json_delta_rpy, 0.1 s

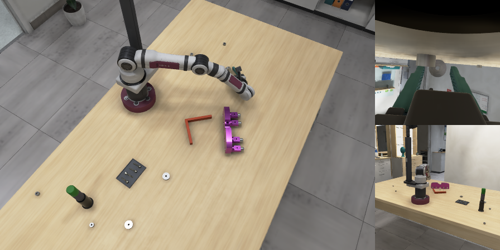R 314 386 22, -66 65 -37, -71 -71 0, 46. Camera 629 -577 1158, -25 43 -87, 86 51 0

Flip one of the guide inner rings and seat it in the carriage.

{"arm": {"position": {"x": 0.0, "y": -0.6, "z": -1.6}}}
